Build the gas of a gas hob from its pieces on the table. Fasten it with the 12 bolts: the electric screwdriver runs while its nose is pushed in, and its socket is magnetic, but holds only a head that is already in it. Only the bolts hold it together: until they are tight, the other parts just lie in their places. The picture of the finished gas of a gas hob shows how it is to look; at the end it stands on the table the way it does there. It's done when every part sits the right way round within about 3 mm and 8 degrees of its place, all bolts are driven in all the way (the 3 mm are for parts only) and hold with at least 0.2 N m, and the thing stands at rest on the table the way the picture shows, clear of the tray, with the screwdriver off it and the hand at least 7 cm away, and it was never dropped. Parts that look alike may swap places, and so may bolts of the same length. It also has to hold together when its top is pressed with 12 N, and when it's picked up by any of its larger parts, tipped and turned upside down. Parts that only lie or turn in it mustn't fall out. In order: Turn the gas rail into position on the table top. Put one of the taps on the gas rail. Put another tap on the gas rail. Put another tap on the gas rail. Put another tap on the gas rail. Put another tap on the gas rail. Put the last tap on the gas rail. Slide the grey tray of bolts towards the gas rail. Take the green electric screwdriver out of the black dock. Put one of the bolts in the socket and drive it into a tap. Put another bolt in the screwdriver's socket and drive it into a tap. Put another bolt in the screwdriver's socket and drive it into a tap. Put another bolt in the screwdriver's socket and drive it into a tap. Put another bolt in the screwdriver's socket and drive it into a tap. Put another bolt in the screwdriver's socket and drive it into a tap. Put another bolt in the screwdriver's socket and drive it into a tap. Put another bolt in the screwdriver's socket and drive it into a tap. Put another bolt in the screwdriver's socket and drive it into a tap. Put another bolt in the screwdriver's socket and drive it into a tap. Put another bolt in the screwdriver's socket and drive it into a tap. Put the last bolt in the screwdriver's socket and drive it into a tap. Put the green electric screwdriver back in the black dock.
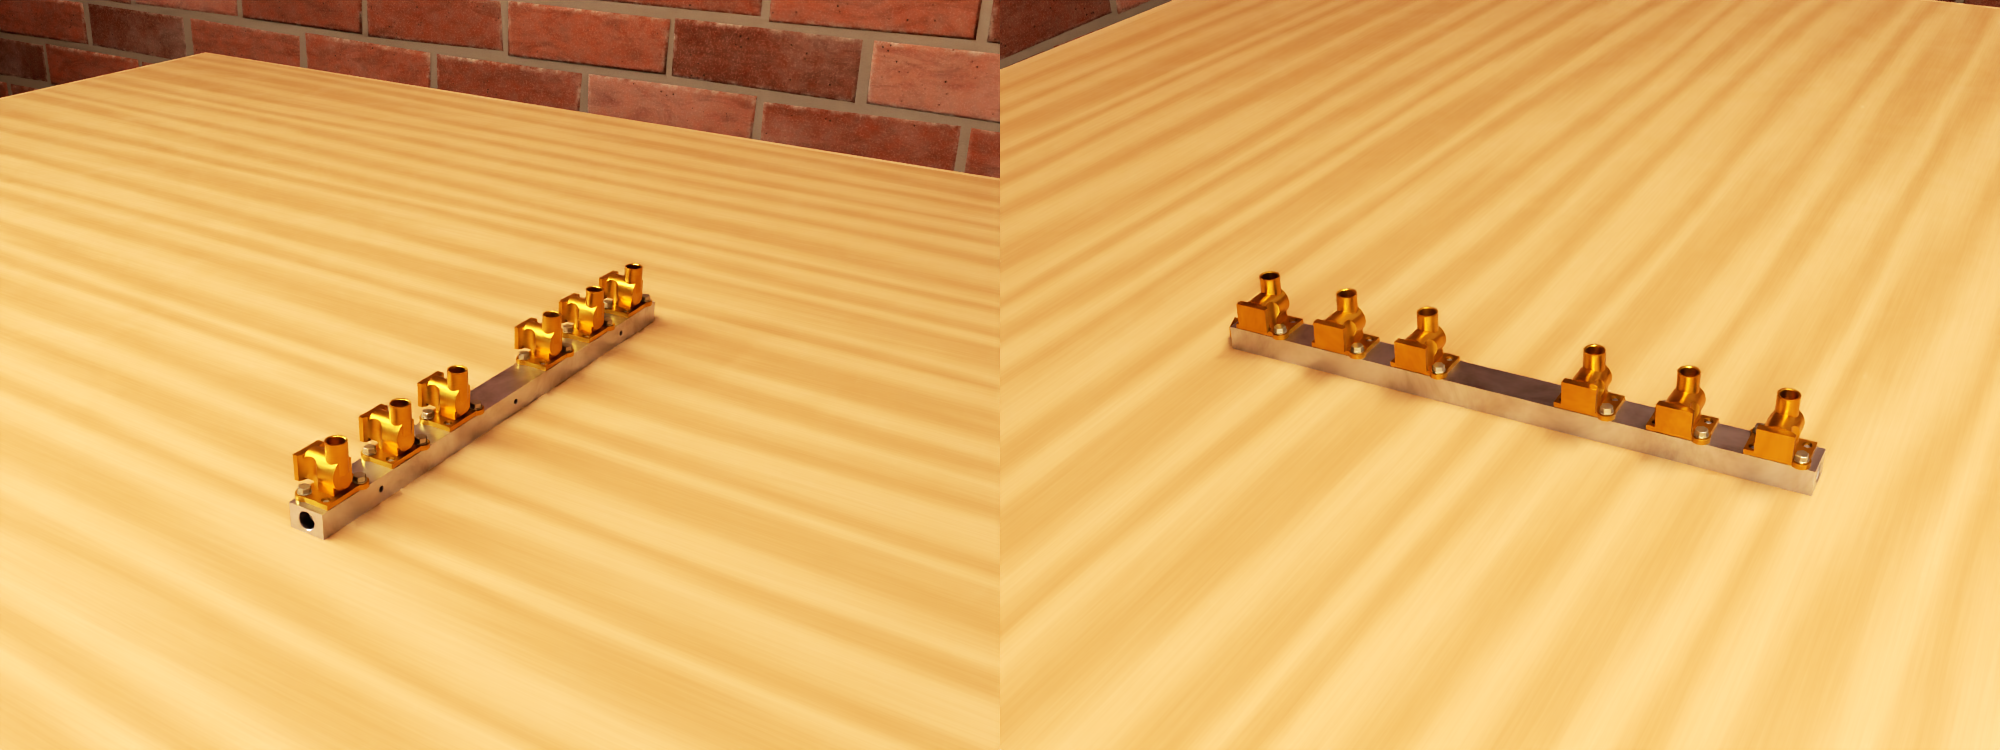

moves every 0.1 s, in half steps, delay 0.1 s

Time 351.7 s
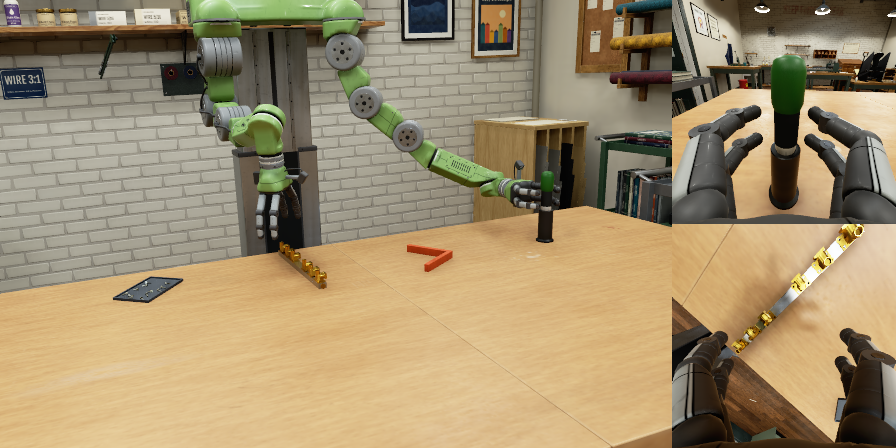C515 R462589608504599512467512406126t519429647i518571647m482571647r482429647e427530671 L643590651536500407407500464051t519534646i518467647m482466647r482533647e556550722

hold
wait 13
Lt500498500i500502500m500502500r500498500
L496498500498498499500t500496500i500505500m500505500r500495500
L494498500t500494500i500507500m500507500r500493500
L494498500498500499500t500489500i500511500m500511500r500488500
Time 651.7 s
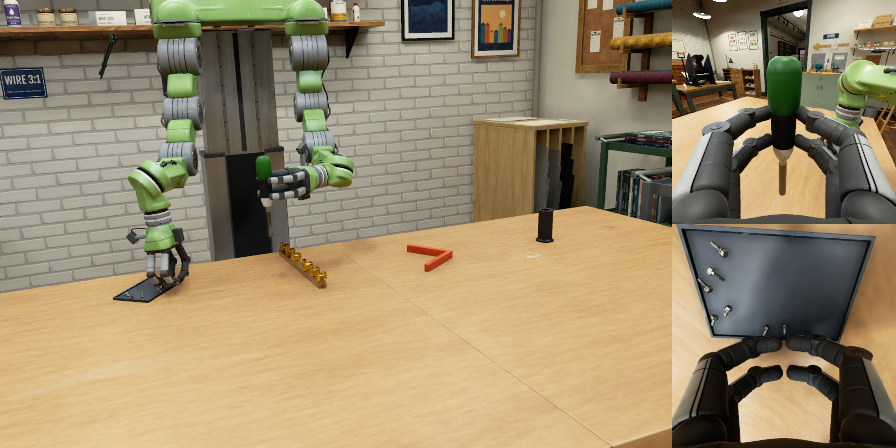C515 R398617579510599497521501598001t518492631i518509631m482509630r482492631e389552659 L458562586435499424424502565022t519518645i518481645m482481645r482519645e484554709

R499510504t500500499i500498499m500499499r500502499 Li499543474m499543473r499456470
Rt500503497i500494497m500495497r500506497 Li499543473m499543473r499456470
R497502507t500505496i500492495m500492495r500509494 Li499543473m499543473r499456470
R493500508t500506497i500492496r500509495 Li499543473m499543473r499456470
R491498507 Li499543473m499543473r499456470
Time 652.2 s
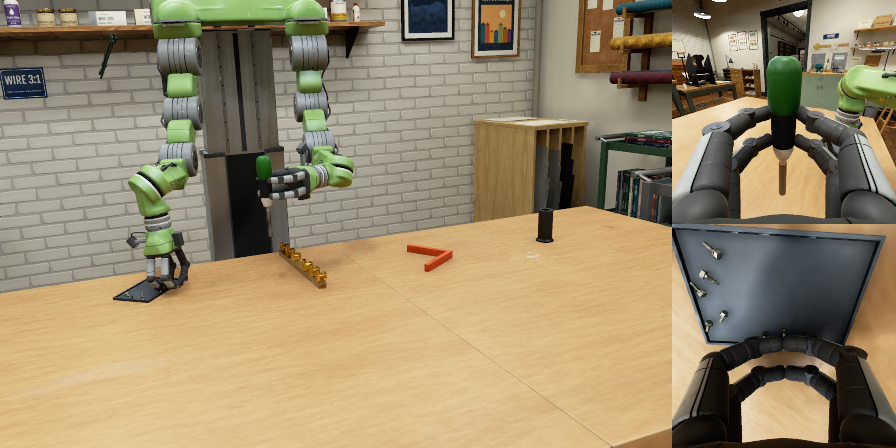C515 R398619580510599497521501598000t518494630i518505629m482506630r482495630e388552659 L458562586435499424424502565022t519518645i518481645m482481645r482519645e484553709

R493498508 Li499543473m499543473r499456470
R495498507 Li499543473m499543473r499456470
Li499543473m499543473r499456470
R501490503 Li499543473m499543473r499456470
R502480501500502500500i500492496 Li499543473m499543473r499456470
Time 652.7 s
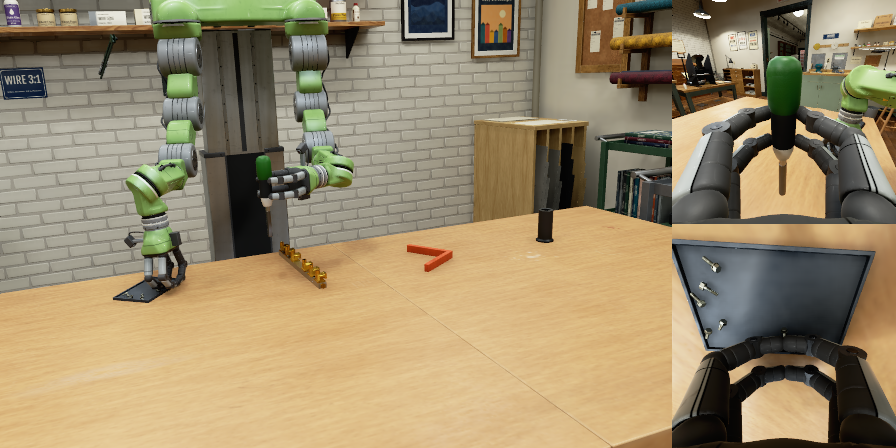C515 R396619581510599497521501598000t518494630i518505630m482506630r482495630e388553660 L458562586435499424424502565022t519518645i518481645m482481645r482519645e484554709

R503474497502514501500t500504498i500494497m500494497r500506497 Li499543473m499543473r499456470
R505478493503530503500t500501499i500497499m500497499r500502499 Li499543473m499543473r499456470
R508482490502538505500t500495500i500504500m500504500r500495500 Li499543473m499543473r499456470
R508486490502538505500t500498500i500502500m500501500r500498500 Li499543473m499543473r499456470
R505492493500530504500t500495500i500506500m500505500r500494500 Li499543473m499543473r499456470
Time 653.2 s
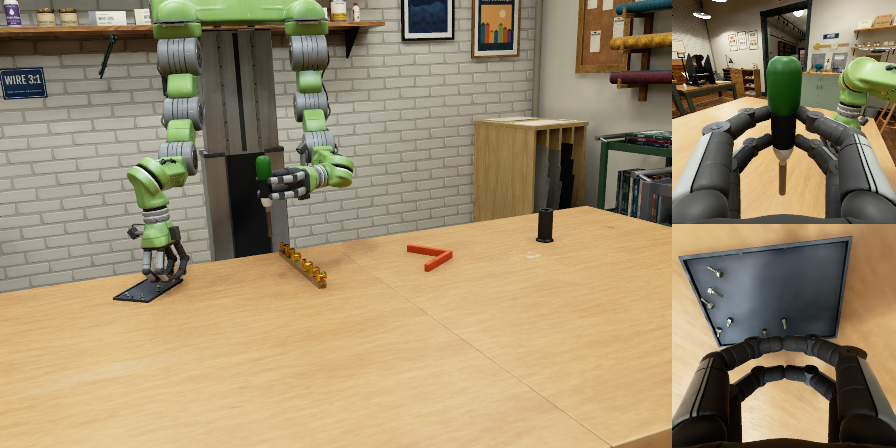C515 R397614579508600497538500592000t518493631i518506630m482507630r482493630e389551659 L458562586435499424424502565022t519518645i518481645m482481645r482519645e484554709

R501494496501522503500 Li499543473m499543473r499456470
R501496498499512502500 Li499543473m499543473r499456470
Li499543473m499543473r499456470
R501498503500500500500 Li499543473m499543473r499456470
Li499543473m499543473r499456470
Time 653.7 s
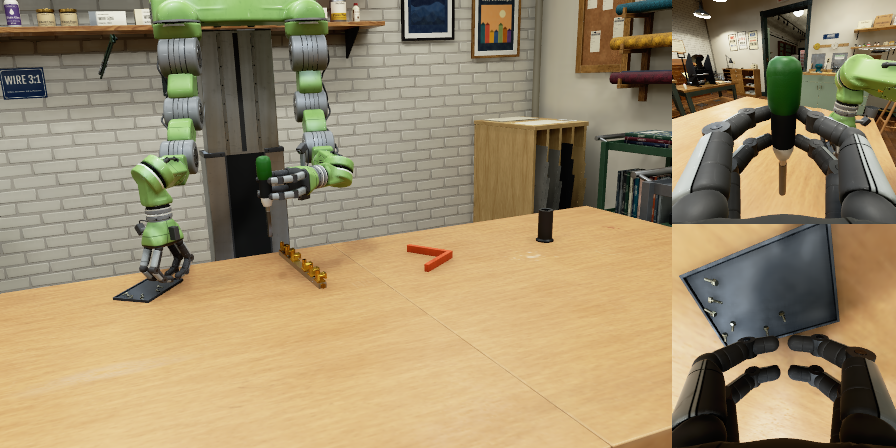C515 R398613578505600496554501584008t518488631i518512630m482512630r482488631e390550657 L458562586435499424424502565022t519518645i518481645m482481645r482519645e484554709

Li499543473m499543473r499456470
Li499543473m499543473r499456470
Li499543473m499543473r499456470
Li499543473m499543473r499456470
Li499543473m499543473r499456470
Li499543473m499543473r499456470
Li499543473m499543473r499456470
Li499543473m499543473r499456470
Li499543473m499543473r499456470
Li499543473m499543473r499456470
Li499543473m499543473r499456470
Li499543473m499543473r499456470
Li499543473m499543473r499456470
Li499543473m499543473r499456470
Li499543473m499543473r499456470
Li499543473m499543473r499456470
Li499543473m499543473r499456470
Li499543473m499543473r499456470
Li499543473m499543473r499456470
Li499543473m499543473r499456470
Li499543473m499543473r499456470
Li499543473m499543473r499456470
Li499543473m499543473r499456470
Li499543473m499543473r499456470
Li499543473m499543473r499456470
Li499543473m499543473r499456470
Li499543473m499543473r499456470
Li499543473m499543473r499456470
Li499543473m499543473r499456470
R495502507500494500500 Li499543473m499543473r499456470
R491508512500486500500 Li499543473m499543473r499456470
R488516515500480500500 Li499543473m499543473r499456470
R486518514500478500500 Li499543473m499543473r499456470
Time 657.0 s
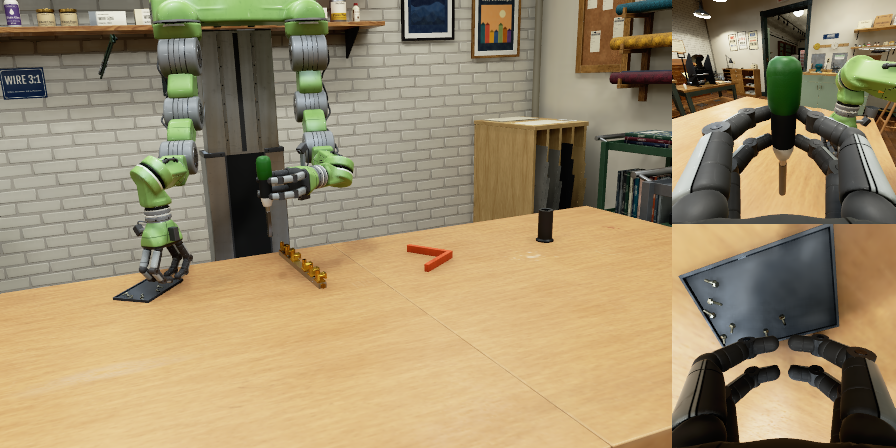C515 R396615579505600497548500588008t518488631i518512630m482512630r482488631e389551658 L458562585435499424424502565022t519518645i518481645m482481645r482519645e484554709

R489520511500482500500 Li499543473m499543473r499456470
R495518507498490499500 Li499543473m499543473r499456470
R500518504 Li499543473m499543473r499456470
R500516504 Li499543473m499543473r499456470
R500510504499500502500 Li499543473m499543473r499456470
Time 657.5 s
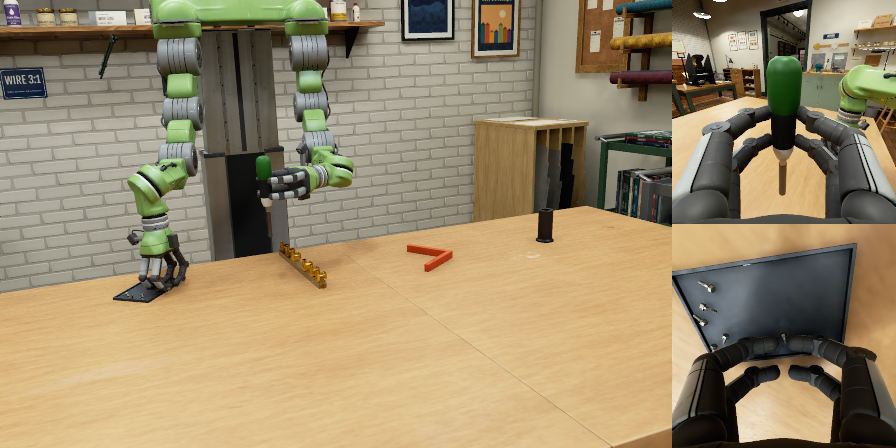C515 R395620580506600497538500592008t518488630i518512630m482512630r482488631e388552659 L458562585435499424424502565022t519518645i518481645m482481645r482519645e484553709

Ri500500501 Li499543473m499543473r499456470
R500508504 Li499543473m499543473r499456470
Rt500504501i500497501m500496500r500504500 Li499543473m499543473r499456470
Rr500505500 Li499543473m499543473r499456470
Rm500495500r500505500 Li499543473m499543473r499456470
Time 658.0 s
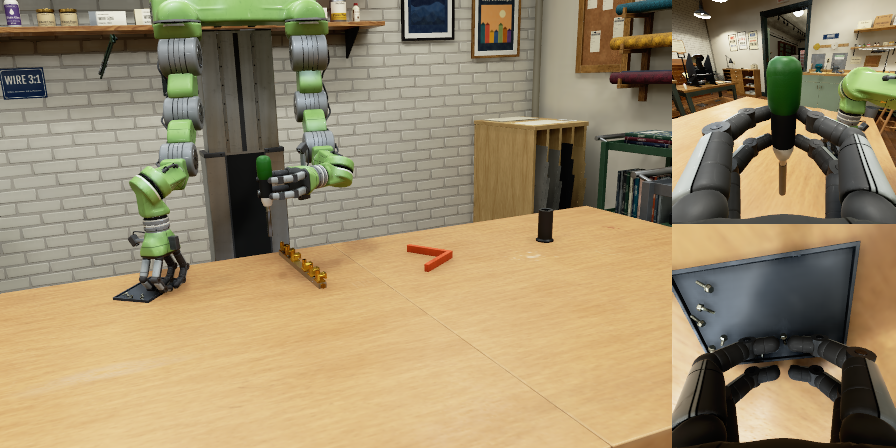C515 R395620580505600497538501592006t518489629i518511629m482511630r482488631e388552659 L458562586435499424424502565022t519518645i518481645m482481645r482519645e484553709

Rt500502502i500497502m500495500r500505500 Li499543473m499543473r499456470
Rt500502502i500497502r500504500 Li499543473m499543473r499456470
Rt500502502i500497502m500497500 Li499543473m499543473r499456470
R500504504t500499500i500499500m500498498r500503498 Li499543473m499543473r499456470
R500500504t500501499i500496498m500494496r500506496 Li499543473m499543473r499456470
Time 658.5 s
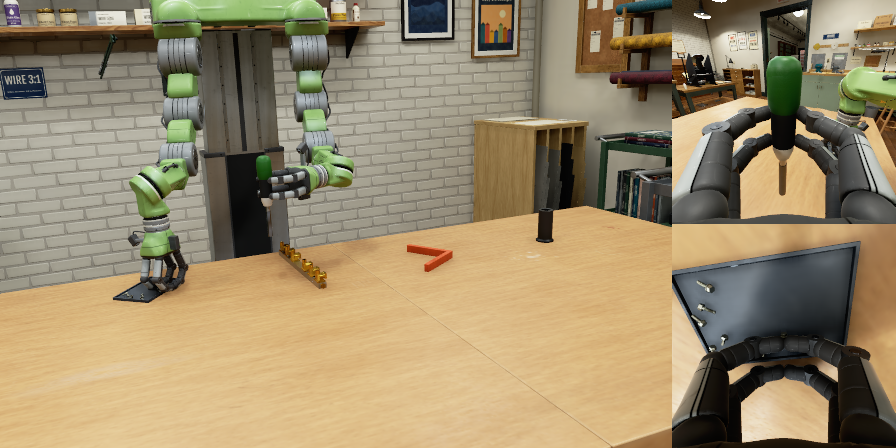C515 R395620580504600497538501592000t518494630i518507630m482507631r482493632e388552659 L458562586435499424424502565022t519518645i518481645m482481645r482519645e484553709

R500492504501500498500t500502498i500495496m500493495r500507495 Li499543473m499543473r499456470
R499480504t500504497i500493496m500491495r500509494 Li499543473m499543473r499456470
R499472502r500509495 Li499543473m499543473r499456470
R501474503t500504498 Li499543473m499543473r499456470
R501480503 Li499543473m499543473r499456470
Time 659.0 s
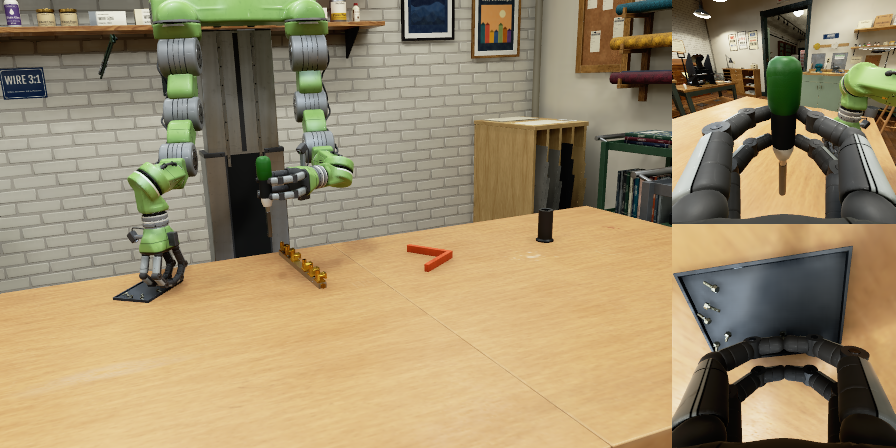C515 R394617580505600497538501592000t518493629i518507629m482506630r482494630e388552660 L458562585435499424424502565022t519518645i518481645m482481645r482519645e484554709

Li499543473m499543473r499456470
Li499543473m499543473r499456470
Li499543473m499543473r499456470
Li499543473m499543473r499456470
Li499543473m499543473r499456470
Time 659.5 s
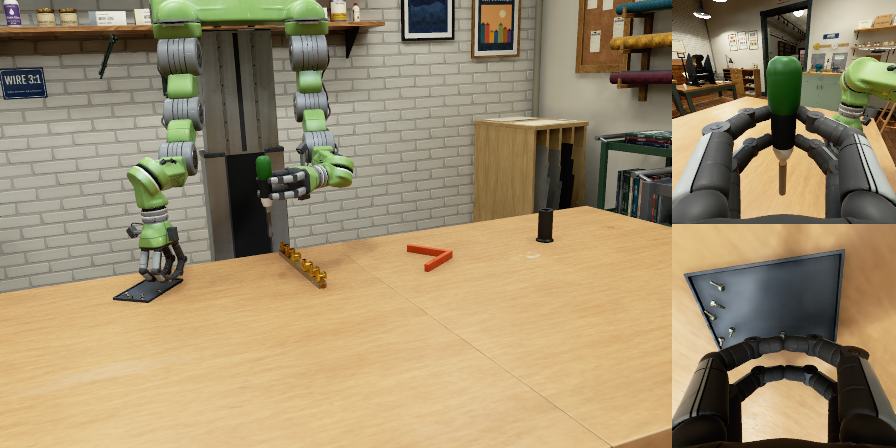C515 R395615580505600497538501592000t518493629i518507630m482506630r482494630e388552660 L458562585435499424424502565022t519518645i518481645m482481645r482519645e484553709

Li499543473m499543473r499456470
Li499543473m499543473r499456470
Li499543473m499543473r499456470
Li499543473m499543473r499456470
Li499543473m499543473r499456470
R501490503 Li499543473m499543473r499456470
R503476503501502498500 Li499543473m499543473r499456470
R507474503502510494500 Li499543473m499543473r499456470
R515484506502522488500 Li499543473m499543473r499456470
R519492505504530484500 Li499543473m499543473r499456470
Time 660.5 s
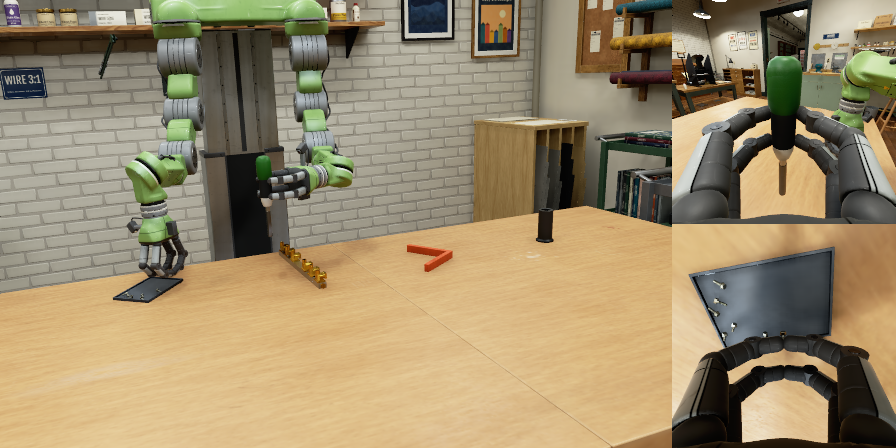C515 R396611581509600498545498589000t518493629i518507630m482506630r482494630e388551659 L458562586435499424424502565022t519518645i518481645m482481645r482519645e484553709

R519496505505534481500 Li499543473m499543473r499456470
R519494505505534481500 Li499543473m499543473r499456470
R521496506505532481500 Lt500469483i499543474m499543474r499456471
R521496506505532483500 Li499543474m499543474r499456471
R519496505505532483500 Li499543473m499543473r499456470
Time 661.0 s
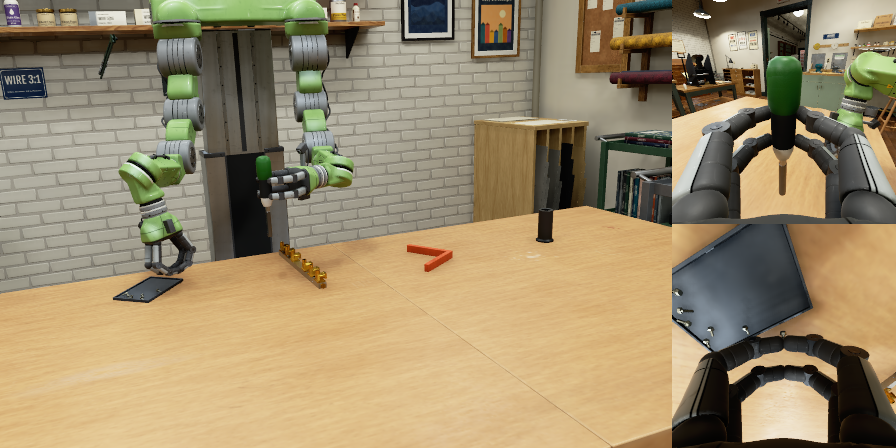C515 R401610581524597497566486574000t518493629i518507630m482506630r482494630e387551660 L458562585435499424424502565022t519518645i518481645m482481645r482519645e484553709

R520494504505534481500 Li499543473m499543473r499456470
R519496505505532481500 Li499543473m499543473r499456470
R521496506507532481500e496512511 Li499543473m499543473r499456470
R521496506507532481500 Li499543473m499543473r499456470e501494496
R524496505507532481500e498508510 Li499543473m499543473r499456470
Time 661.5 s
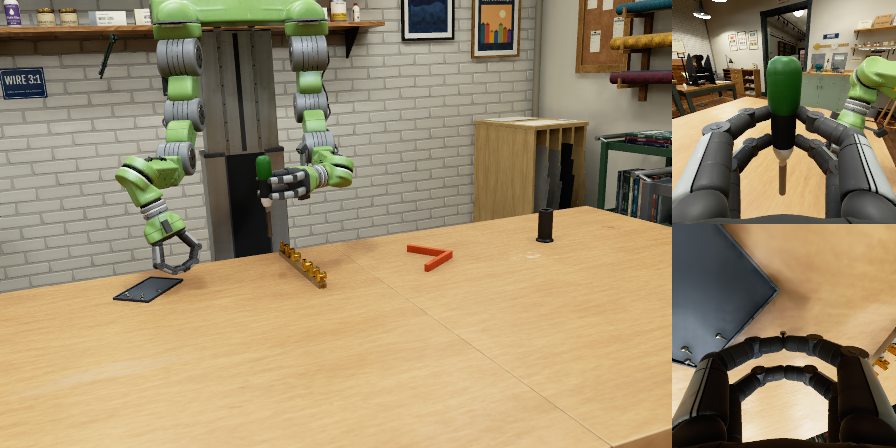C515 R407609582538592493581470550000t518493629i518507630m482506630r482494630e386552663 L458562586435499424424502565022t519518645i518481645m482481645r482519645e484554709

R522494504509530482500 Li499543473m499543473r499456470
R521498506510530480500 Li499543473m499543473r499456470
R522494504510530480500 Li499543473m499543473r499456470
R523498507512530479500 Li499543473m499543473r499456470
R520496504512530479500 Li499543473m499543473r499456470
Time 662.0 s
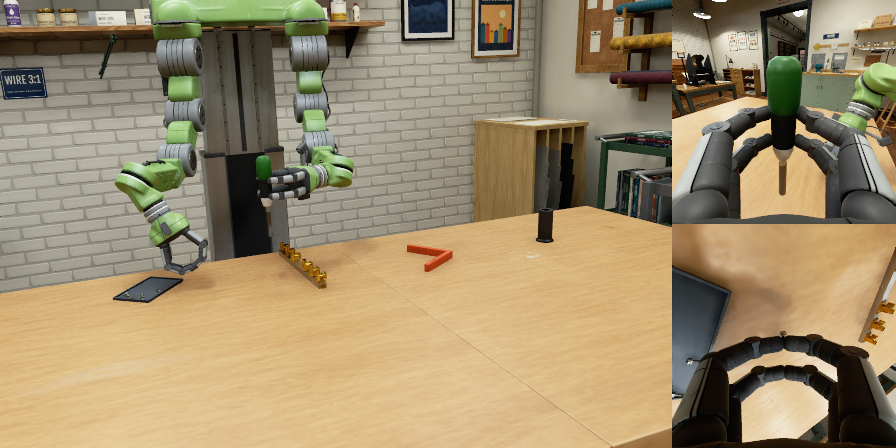C515 R413609583551585489585452523000t518494629i518507630m482506630r482494630e385554667 L458562585435499424424502565022t519518645i518481645m482481645r482519645e484554709

R520496504514528480500 Li499543473m499543473r499456470
R519496505514528480500 Li499543473m499543473r499456470
R521498508515528478500 Li499543473m499543473r499456470
R521498508515526478500 Li499543474m499543474r499456471
R521498506517524479500 Li499543474m499543474r499456471
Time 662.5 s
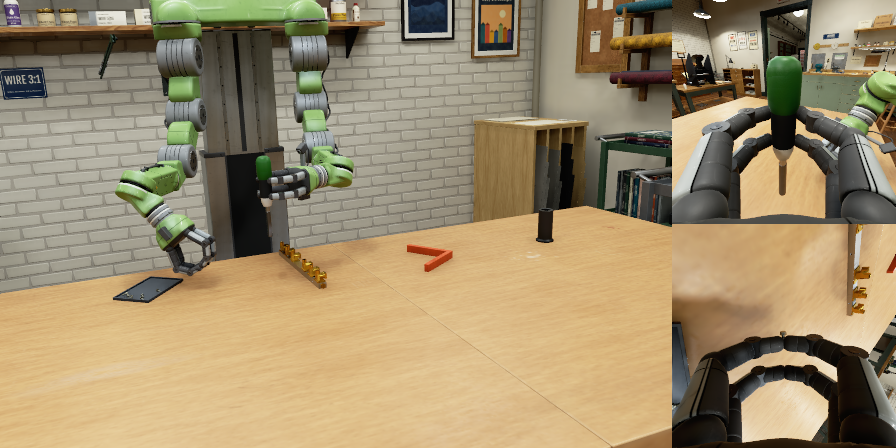C515 R419608584563576485576436494000t518494629i518507630m482506630r482494630e385555670 L458562585435499424424502565022t519518645i518481645m482481645r482519645e484554709

R521496506517524479500 Li499543473m499543473r499456471
R522494504518526477500 Li499543473m499543473r499456471
R520496504518524477500 Li499543473m499543473r499456470
R520496504519522478500 Li499543473m499543473r499456470
R521496506519522478500 Li499543473m499543473r499456470
